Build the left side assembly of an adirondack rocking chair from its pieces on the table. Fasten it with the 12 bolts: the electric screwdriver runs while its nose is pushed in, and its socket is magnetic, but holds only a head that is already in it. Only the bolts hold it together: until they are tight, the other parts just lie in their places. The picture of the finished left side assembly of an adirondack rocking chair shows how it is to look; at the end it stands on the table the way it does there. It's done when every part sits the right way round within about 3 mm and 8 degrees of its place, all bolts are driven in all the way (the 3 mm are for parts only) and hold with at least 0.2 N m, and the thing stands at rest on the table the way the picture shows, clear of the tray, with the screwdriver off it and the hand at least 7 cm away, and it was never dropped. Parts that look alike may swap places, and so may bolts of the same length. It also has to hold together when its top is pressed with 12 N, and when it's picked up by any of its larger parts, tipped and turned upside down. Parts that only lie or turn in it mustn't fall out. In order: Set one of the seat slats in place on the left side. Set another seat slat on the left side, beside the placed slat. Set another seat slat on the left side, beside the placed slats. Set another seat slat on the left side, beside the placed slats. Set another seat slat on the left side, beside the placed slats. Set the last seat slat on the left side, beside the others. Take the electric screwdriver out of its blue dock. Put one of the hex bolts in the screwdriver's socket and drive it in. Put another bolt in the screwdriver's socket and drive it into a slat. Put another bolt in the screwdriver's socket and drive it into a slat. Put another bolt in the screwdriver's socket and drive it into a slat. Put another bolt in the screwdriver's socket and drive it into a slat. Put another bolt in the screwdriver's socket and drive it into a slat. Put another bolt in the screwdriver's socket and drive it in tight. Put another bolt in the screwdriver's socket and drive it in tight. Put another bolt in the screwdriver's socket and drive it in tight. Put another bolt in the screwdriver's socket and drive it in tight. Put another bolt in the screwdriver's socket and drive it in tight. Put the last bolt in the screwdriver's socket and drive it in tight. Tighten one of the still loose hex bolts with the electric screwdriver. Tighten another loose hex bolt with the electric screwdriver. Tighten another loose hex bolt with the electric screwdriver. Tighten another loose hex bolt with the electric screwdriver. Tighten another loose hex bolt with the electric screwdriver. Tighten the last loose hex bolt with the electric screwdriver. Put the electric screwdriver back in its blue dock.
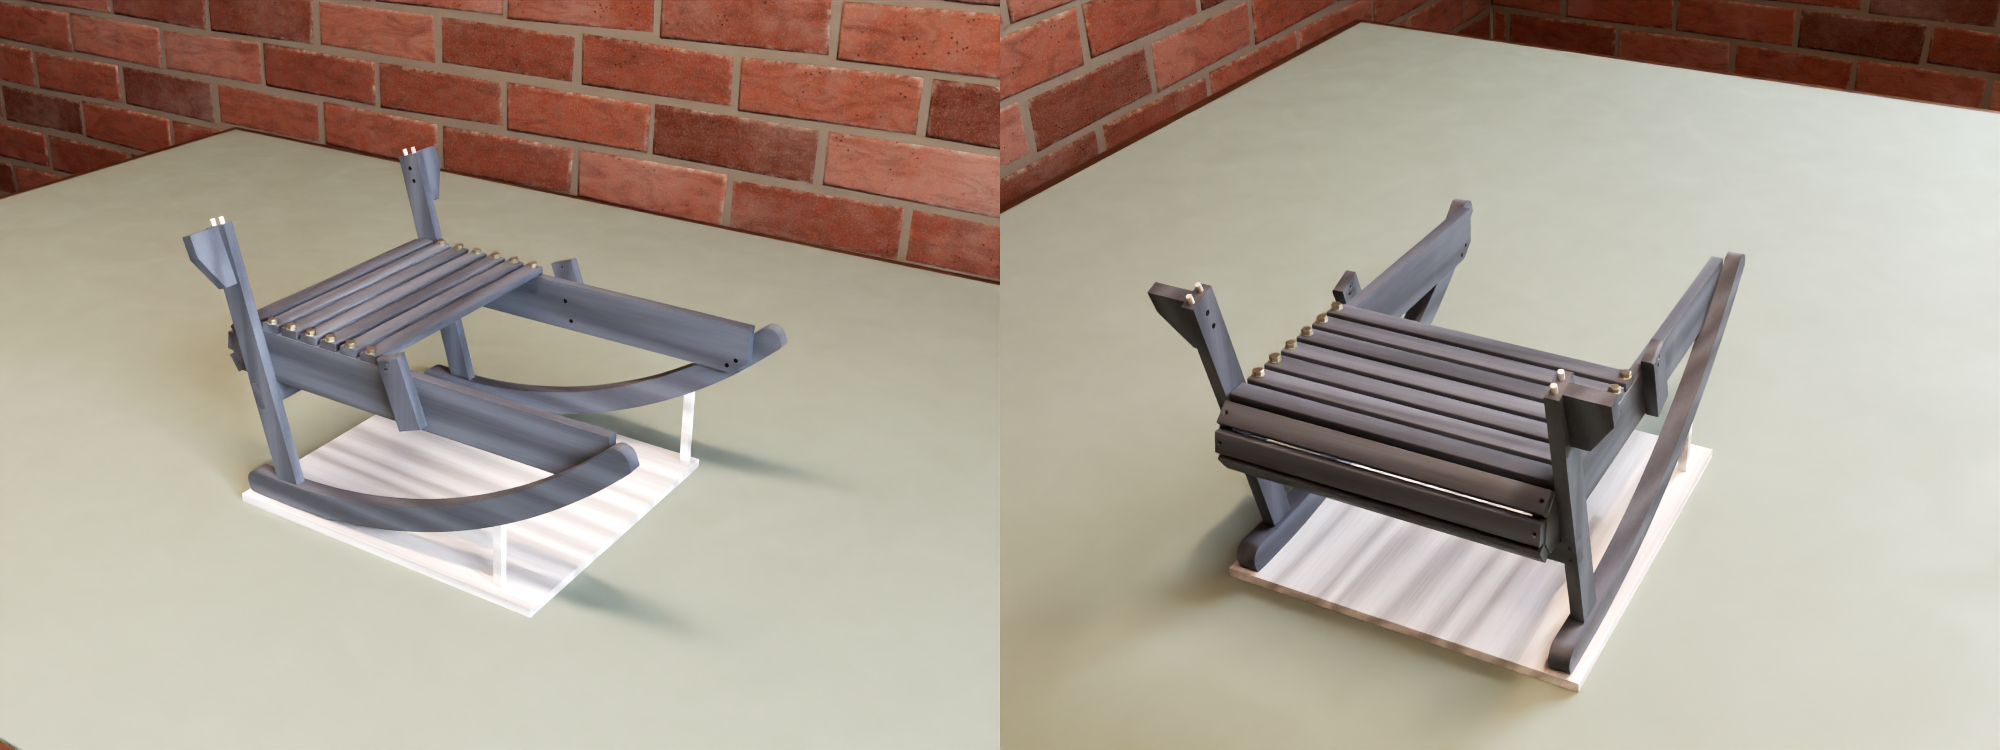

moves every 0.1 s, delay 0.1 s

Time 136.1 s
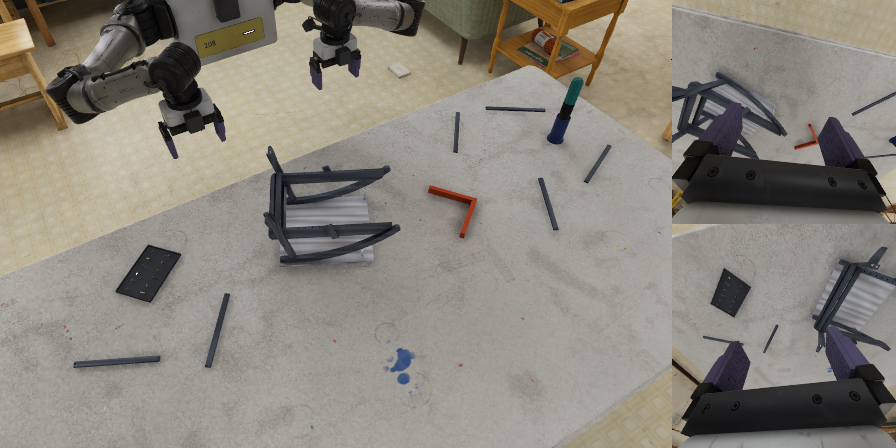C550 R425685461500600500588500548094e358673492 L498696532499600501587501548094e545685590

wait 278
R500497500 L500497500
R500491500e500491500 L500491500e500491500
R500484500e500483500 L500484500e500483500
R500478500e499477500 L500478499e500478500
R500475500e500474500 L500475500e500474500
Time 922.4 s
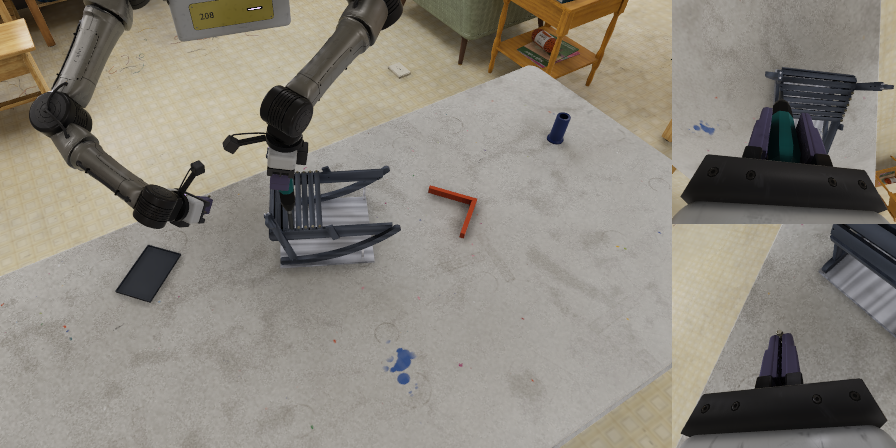C550 R418739467537568563586500449002e342689490 L469695442482598502502498600030e519633510

hold
hold
hold
hold
hold
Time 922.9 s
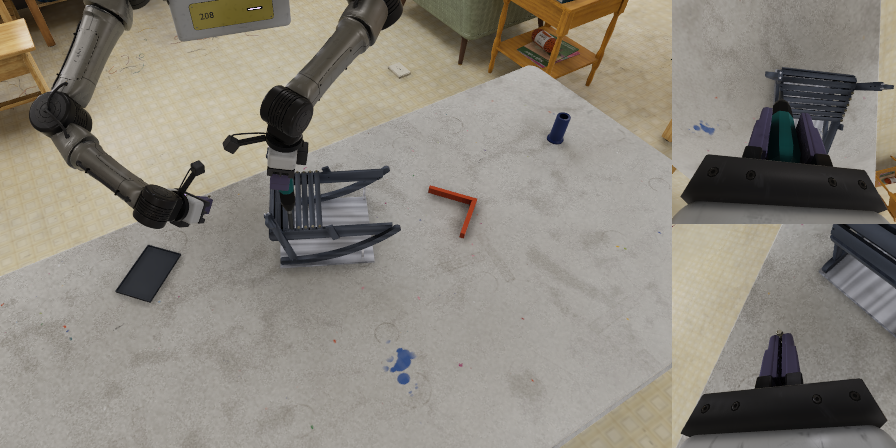C550 R418739467537569563586500449002e342689490 L469695442482598502502498600030e519633510

hold
hold
hold
hold
hold
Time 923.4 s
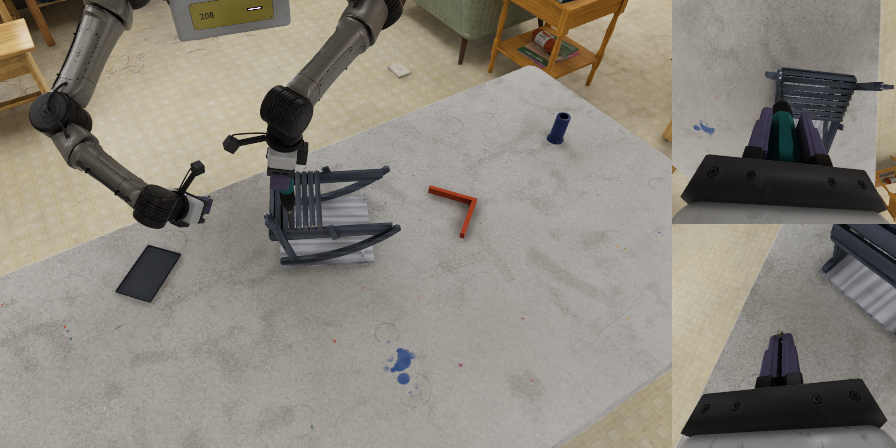C550 R418739467537569563586500449002e342689490 L469695442482598502502498600030e519633510

hold
hold
hold
hold
hold
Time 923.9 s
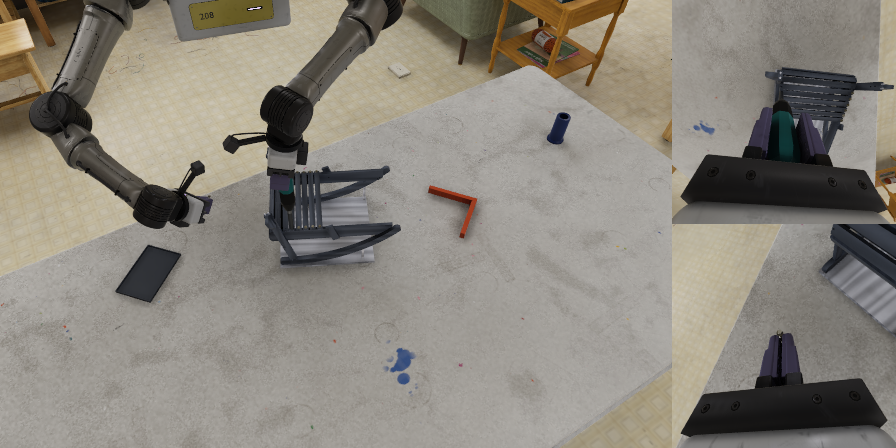C550 R418739467537568563586500449002e342689490 L469695442482598502502498600030e519633510

hold
hold
hold
hold
hold
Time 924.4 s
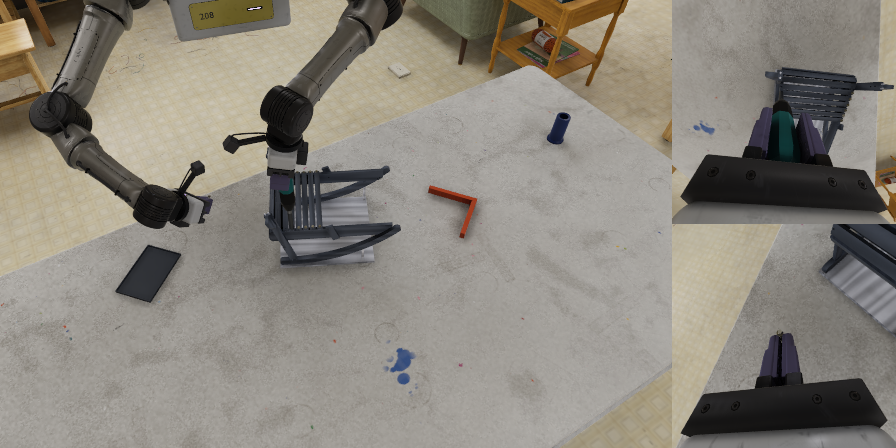C550 R418739467537568563586500449002e342689490 L469695442482598502502498600030e519633510

hold
hold
hold
hold
hold
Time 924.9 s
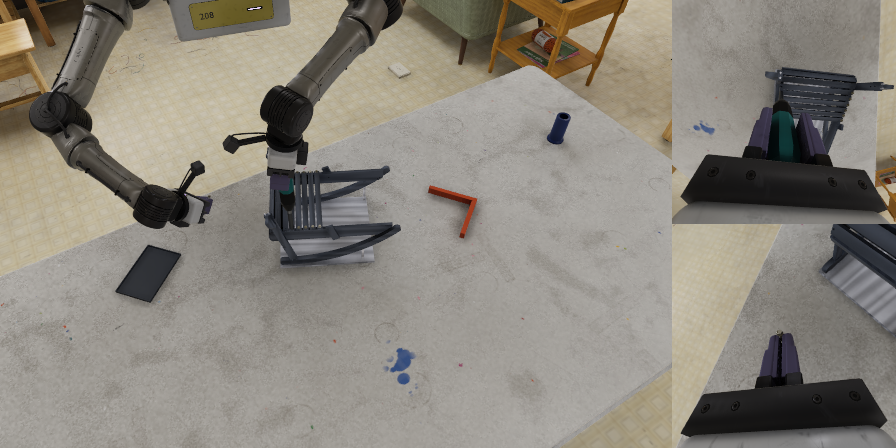C550 R418739467537569563586500449002e342689490 L469695442482598502502498600030e519633510

hold
hold
hold
hold
hold
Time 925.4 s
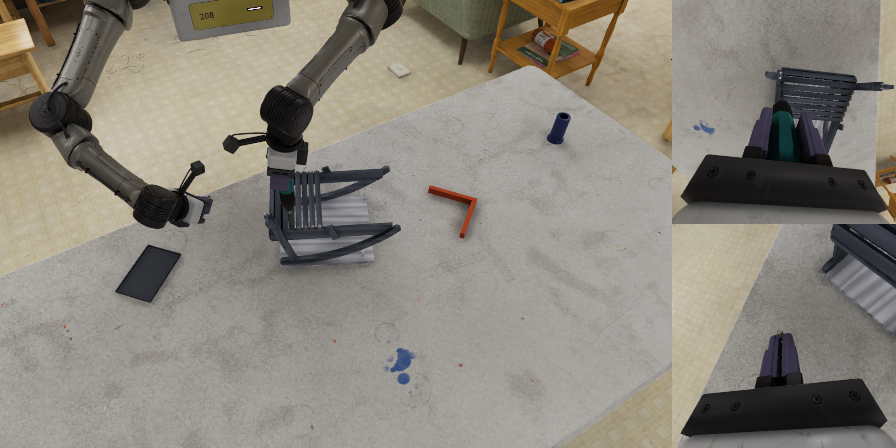C550 R418739467537569563586500449002e342689490 L469695442482598502502498600030e519633510

hold
hold
hold
hold
hold
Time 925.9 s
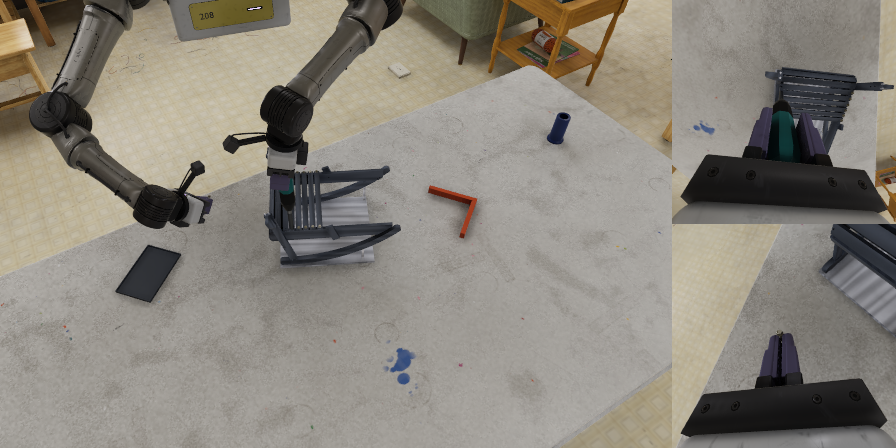C550 R418739467537569563586500449002e342689490 L469695442482598502502498600030e519633510

hold
L500500501498499500500
L499501505496499499500
L498501508493500498500
L497501511492500498500
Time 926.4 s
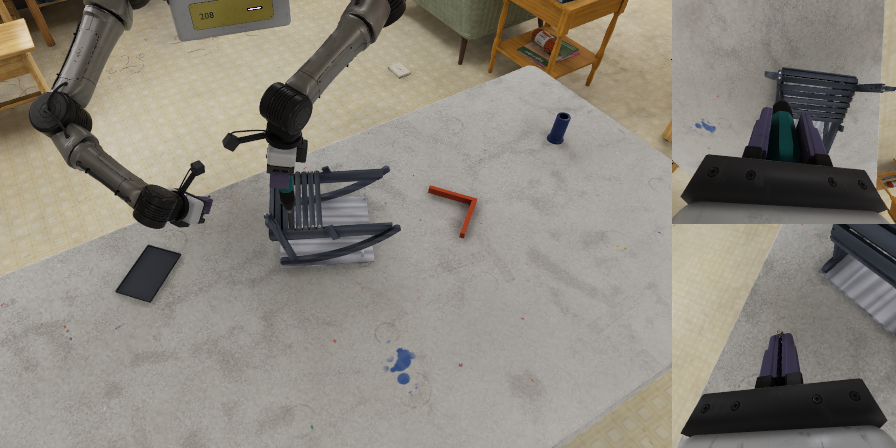C550 R418739467537568563586500449002e342689490 L468695445483599496501504600030e522630512

L498501512491500498500
L498502511491501498500
L497503511491500498500
L497503512491500498500
L497503512491501498500e503484506
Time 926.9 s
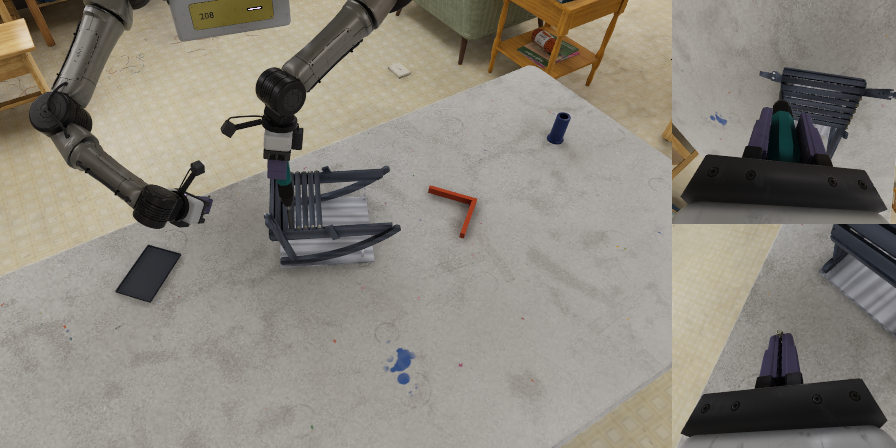C550 R418739467537568563586500449002e342689490 L467696451487597479502521598030e527623516

L498504512491500498500
L497505512490500497500
L498505512491500497500
L499505511491500498500
L499506510491500498500
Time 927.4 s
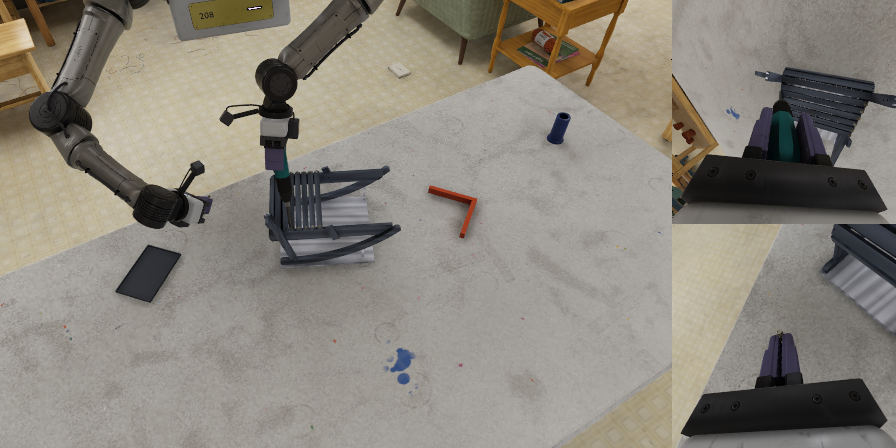C550 R418739467537568563586500449002e342689490 L465698458491592461503540592030e527616519

L498505509492500498500
L499503507494500498500
L499502504496499498500
L500500502498499499500
L500498501
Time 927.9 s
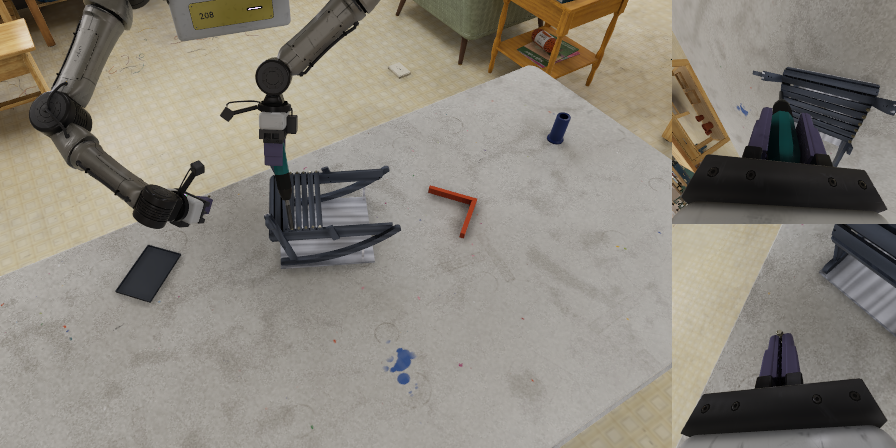C550 R418739467537568563586500449002e342689490 L465700462494587451504549587030e527616519

L498495503
L494494506
L490494510499500499500
L487494512
L489495510
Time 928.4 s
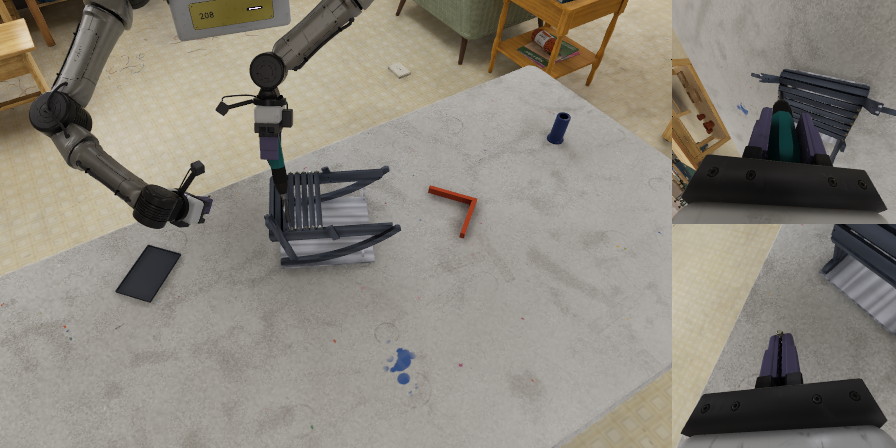C550 R418739467537568563586500449002e342689490 L461697466495587451504550587030e526614519

L493497507e494495500
L496498503
hold
hold
hold
R500500500
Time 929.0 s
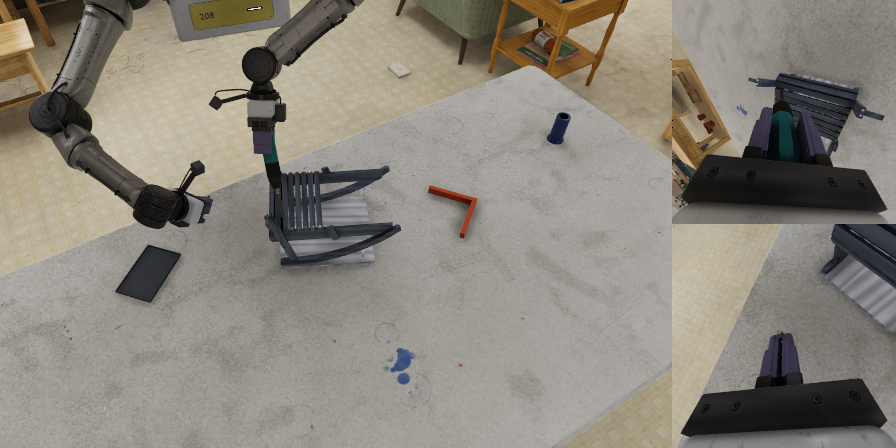C550 R418739467537568563586500449002e342689490 L459697468495587451504549587030e524612519

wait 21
L499499501500501500500
L496498504501503500500
L490496508501506500500
L484493513502510500500
L477492518503514500500
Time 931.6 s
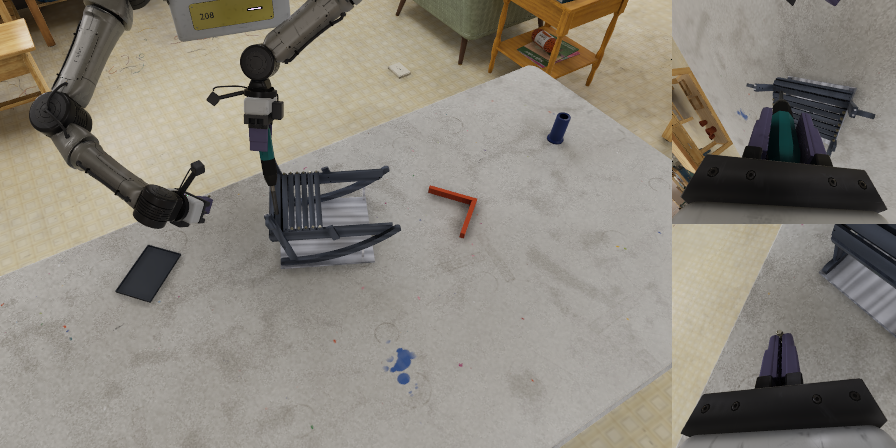C550 R418739467537568563586500449002e342689490 L455695471490588454512547587030e523611519

L472490521504518500500
L469488523504520500500e488488500
L469488523503520500500
L470490521503520501500
L472495519503520502500
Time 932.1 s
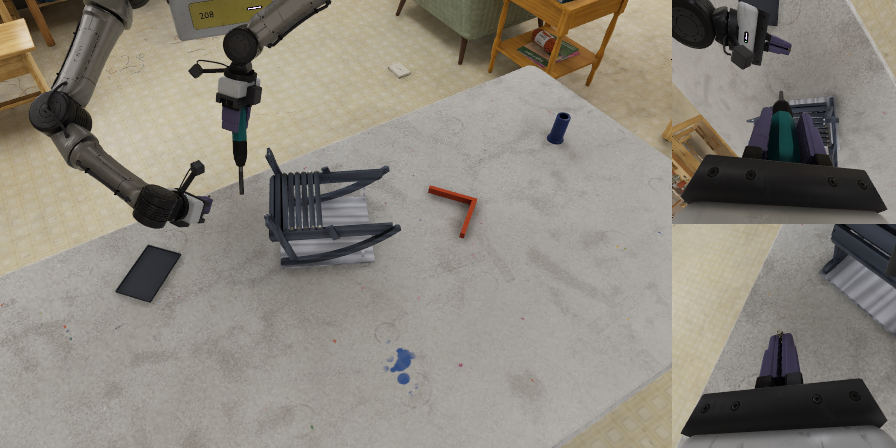C550 R418739467537569563586500449002e342689490 L438690484475591467543541580030e518607518

L475499515501517502500
L479504509501513501500
L484506505501509501500e489505494
L491506500500505501500
L497504498
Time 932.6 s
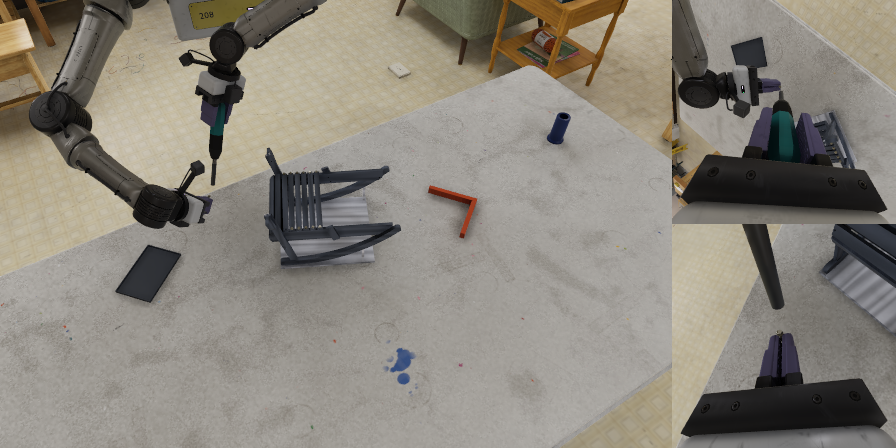C550 R418739467537569563586500449002e342689490 L428692488466591476559541570030e513610515

L499502499
hold
hold
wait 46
L500500499
L499503498
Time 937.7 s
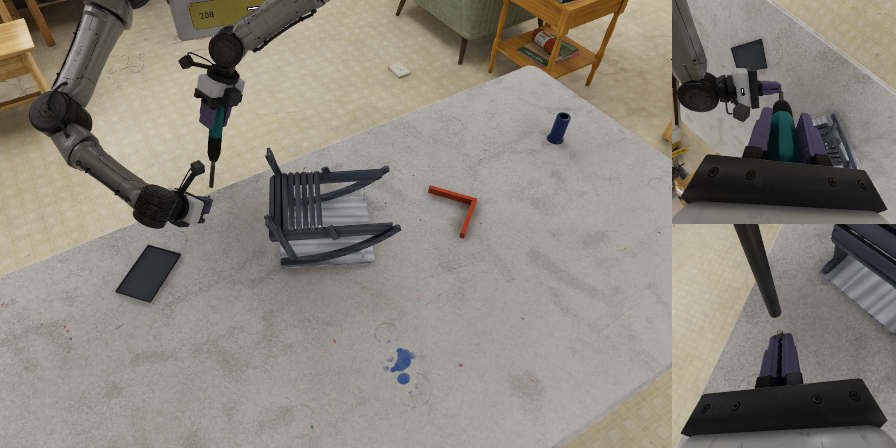C550 R418739467537568563586500449002e342689490 L428693488466591476559541570030e513611515

L497506497
L496508496
L497508495
L498506496
R500499500 L499504498
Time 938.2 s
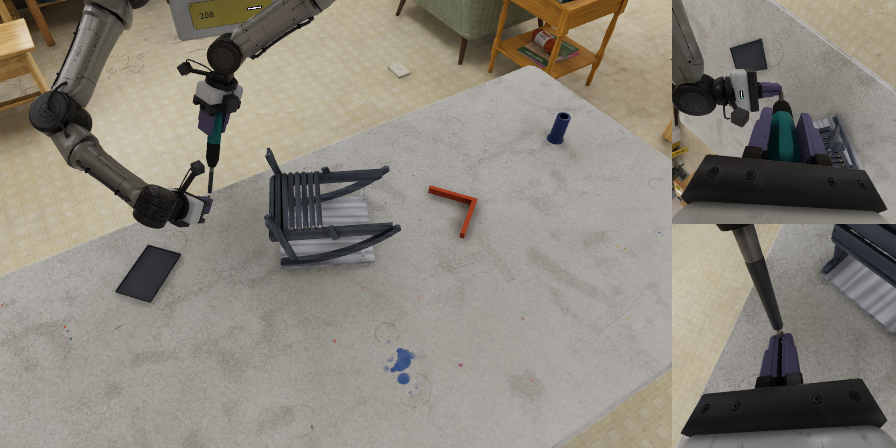C550 R418739467537569563586500449002e342689490 L426697486466591476559541570030e511614513

hold
L501500500
L501500500
hold
hold
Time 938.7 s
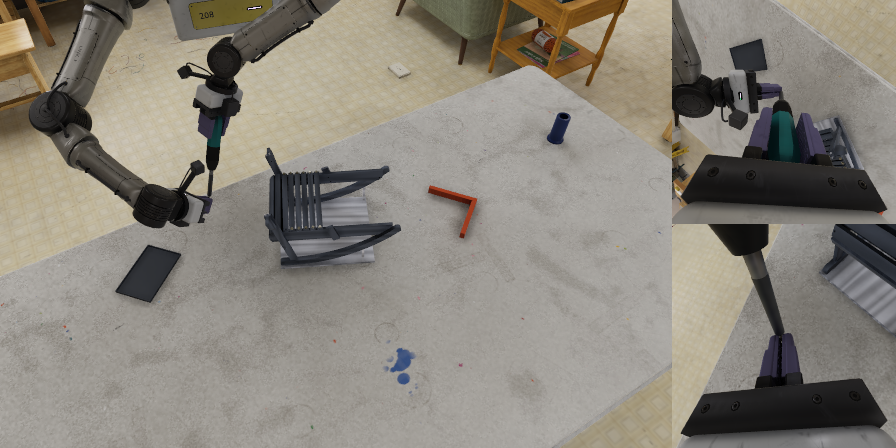C550 R418739467537569563586500449002e342689490 L426698486465591475559541570030e511615513

L499499499
hold
L500499499
L501499500
L501500500
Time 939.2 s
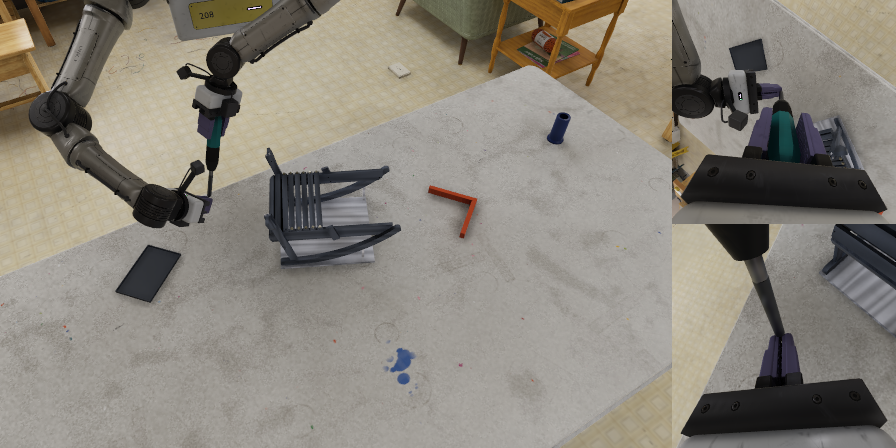C550 R418739467537568563586500449002e342689490 L426698486466591476559541570030e510615512

hold
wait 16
R500501500500500500514
hold
L500499500
hold
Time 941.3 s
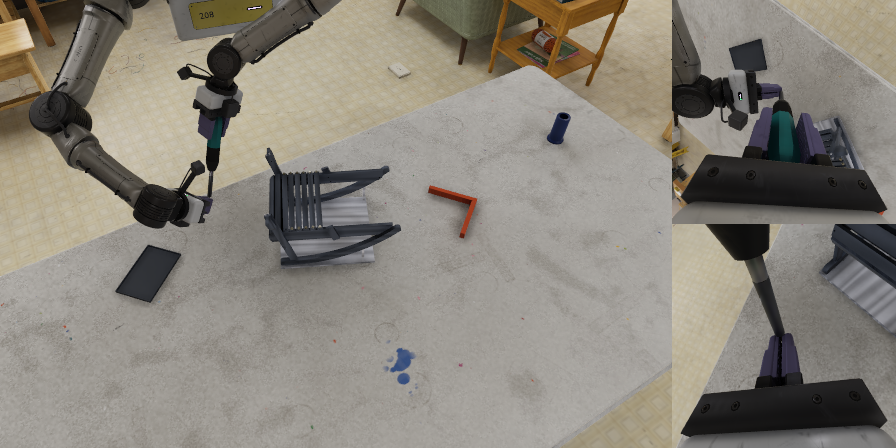C550 R418739467537569563586500449007e342689491 L426699486466591476559541570030e511615512

hold
hold
hold
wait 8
R500499499
R499498498 L501497500
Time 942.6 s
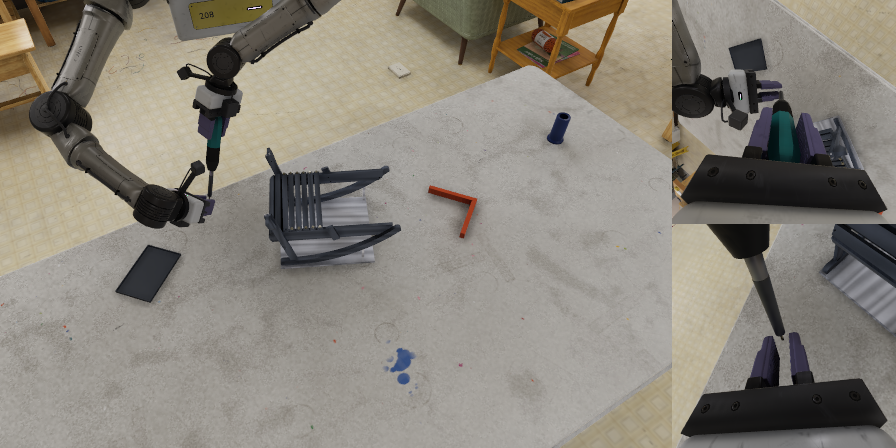C550 R418739467537569563586500449016e342689491 L426698486466591476559541570030e510615512

R498496495 L502495501
R495493492499500501500 L503492501500499500500
R492489488497500502500 L504490500500497499500
R488481483493500504500 L508487496500494498500
R484473480491500505500 L513486491501490498500
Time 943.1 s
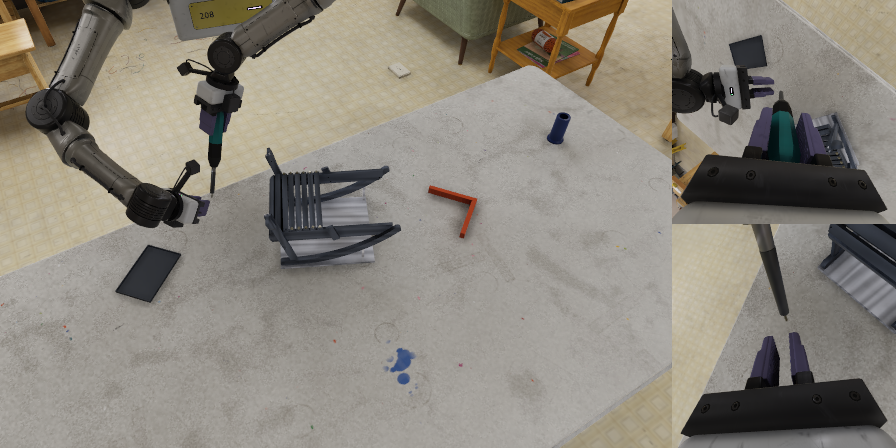C550 R416735463536571560586500449016e341687490 L428695486468591475557540572030e512613514

R480465479488500507500 L519485483502486497500e504487507
R478460480487500508500 L523485476504483496500
R478459480487500508500 L525485469506482496500
R480462482489500507500e487472497 L527486465508482497500
R485468486491500505500 L530486463509483498500
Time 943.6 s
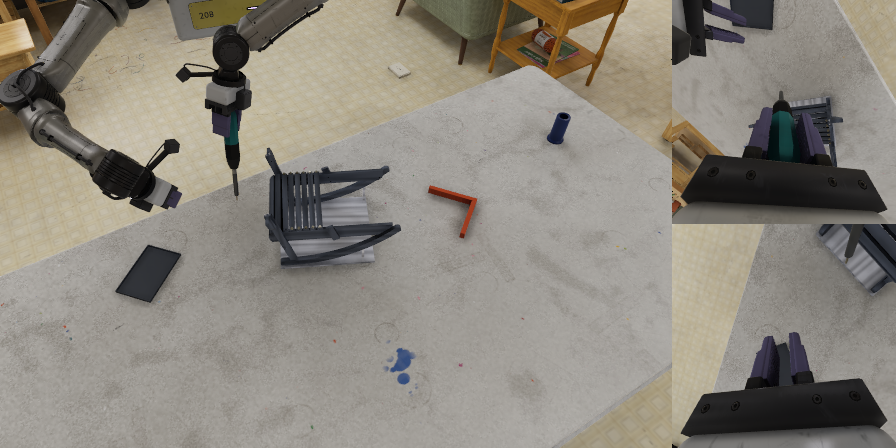C550 R403713451524588540586500448016e332670487 L441687472483596477533528590030e515609516

R488476489494500504500 L532487462510484499500
R493484492496500502500 L532488463511486501500
R495490495498500501500 L532491464511488502500
L532496466511490502500
L529502471509492502500e497518493
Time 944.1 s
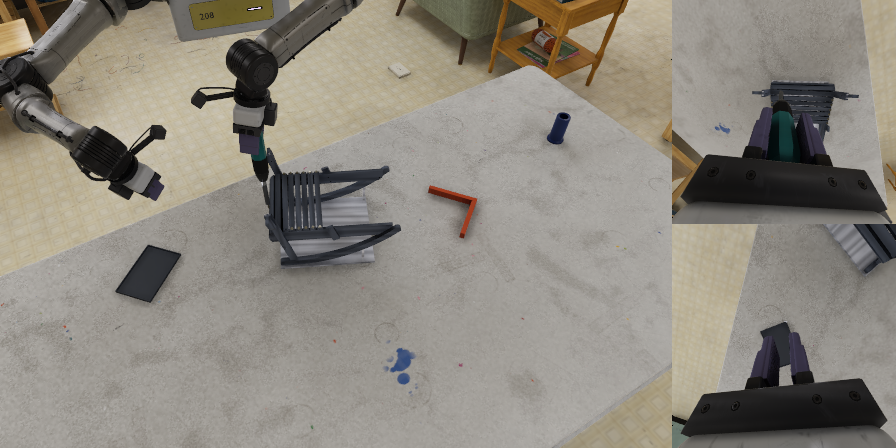C550 R399704447521592534586500448016e330665487 L457682454485599493510509599030e519616515

L522507478506494502500
L514510486504496502500
R500499500 L507510493
L503508497501500500500
L501504499
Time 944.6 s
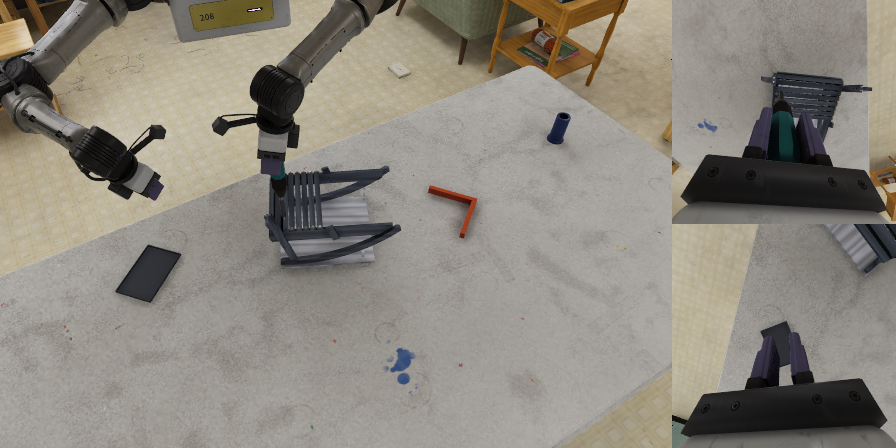C550 R399704447521592534586500448016e330665487 L466687445482598502502499600030e518625512

hold
hold
hold
hold
hold
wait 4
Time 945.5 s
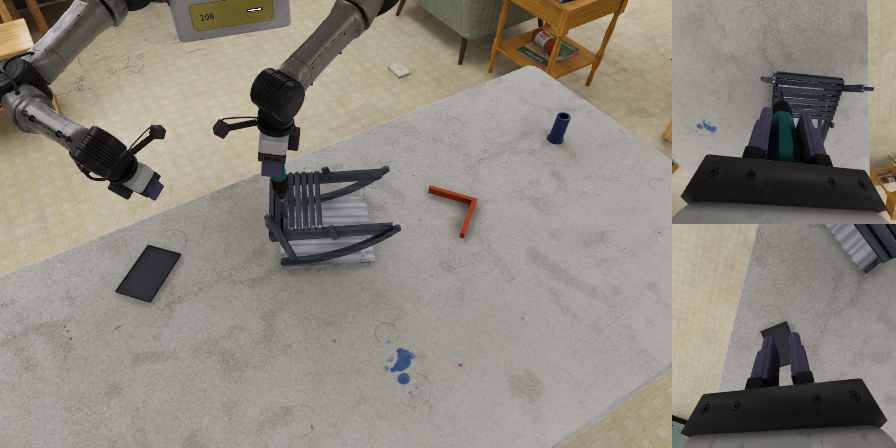C550 R399705448521592534586500448016e330665487 L465687445482598502502499600030e517626512

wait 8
L500500498
L500502497
L500505495
L501507494
L501506495
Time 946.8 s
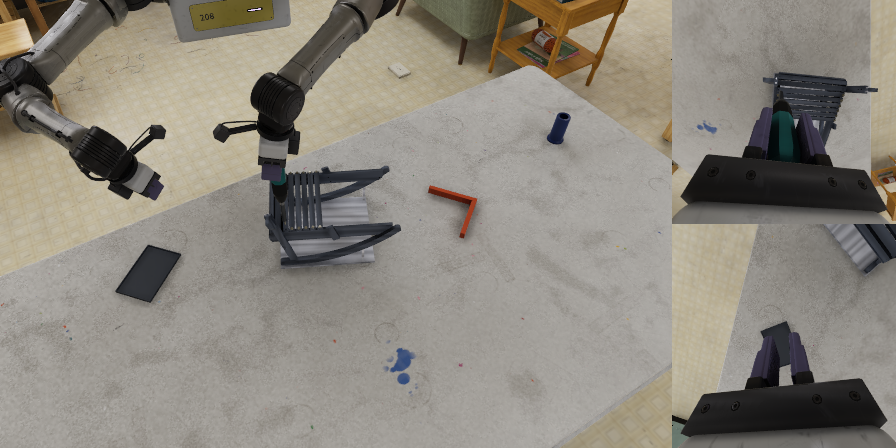C550 R399705448521592534586500448016e330665487 L465690443482598502502499600030e516628511

L501504496
L501503498
L500502499
L500501500
L500501500
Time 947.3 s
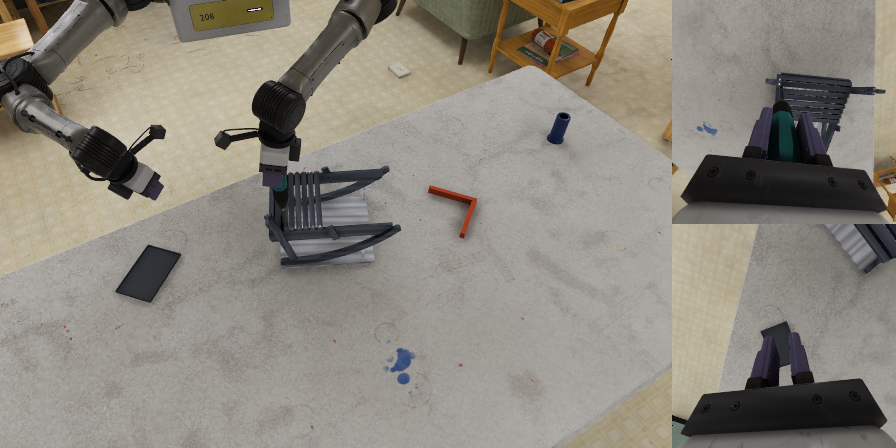C550 R399705448521592534586500448016e330665487 L466692442482598502502499600030e515629510

hold
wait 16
L499499499
L498499499
L498500500
L499502500
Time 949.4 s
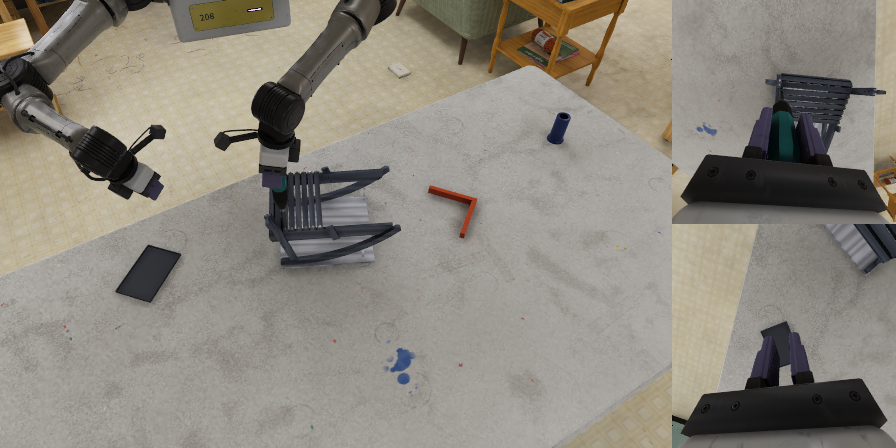C550 R399705448521592534586500448016e330665487 L465692442482598502502499600030e515630510

L500503500
hold
L501500500
hold
hold
